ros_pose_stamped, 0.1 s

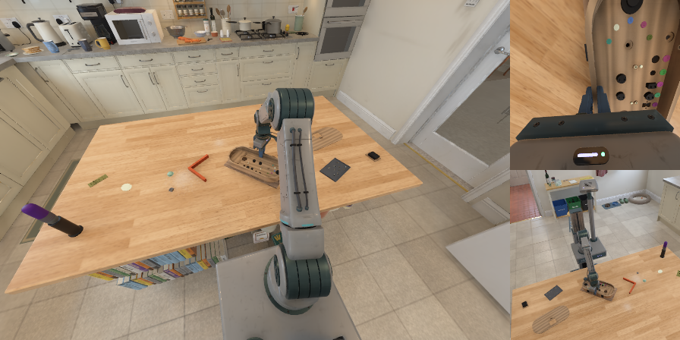R 642 -83 41, 0 0 -100, -71 70 0, 8. Base. Head -15 49. Camera 0 129 679, 64 -17 -75, -26 -97 0
pose: {position: {x: 0.6419, y: -0.0829, z: 0.0407}, orientation: {x: -0.388, y: 0.922, z: 0.001, w: 0.002}}
gripper: {position: 0.0077}
base: {forward: 0.0000, left: 0.0000, turn_left: 0.000}
head: {pan: -0.265, tilt: 0.849}

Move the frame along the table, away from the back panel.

pose: {position: {x: 0.6406, y: -0.0820, z: 0.0622}, orientation: {x: -0.389, y: 0.921, z: 0.001, w: 0.002}}
gripper: {position: 0.0004}
